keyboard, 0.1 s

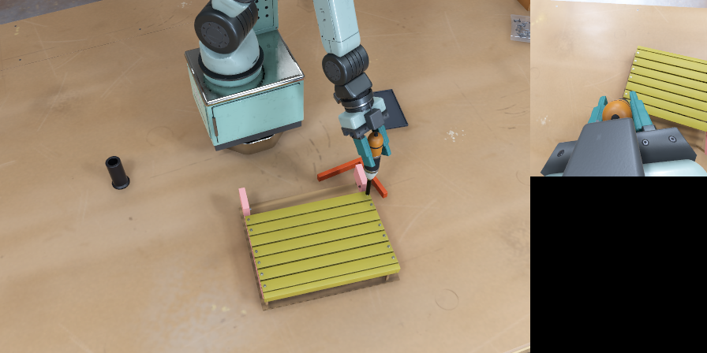R 199 1001 840, 32 85 -41, -79 0 -62, 39. Camera 1219, -4 78 62, 100 5 0

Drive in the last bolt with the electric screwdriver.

> f1 x10
